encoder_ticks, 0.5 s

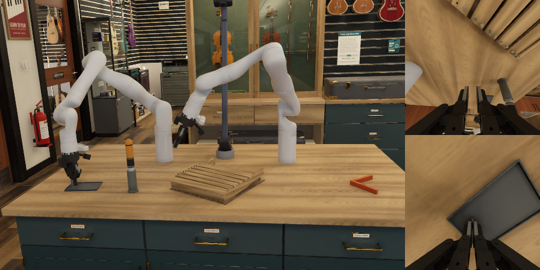R joints -54 51 -25 89 28 46 163, 466 -661 28, 0 0 -100, 56 83 0, 2. L joints 17 51 -68 94 54 43 167, 341 -195 177, 0 -46 -89, 100 8 -4, 14. Camera 2002 176 633, -96 -14 -24, -14 99 -4
1432,2629,1759,3062,2364,2572,3906,2,2243,2633,1279,3115,2665,2537,3947,14

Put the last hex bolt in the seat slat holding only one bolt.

1433,2631,1759,3063,2365,2570,3905,0,2237,2641,1267,3118,2687,2517,3985,14
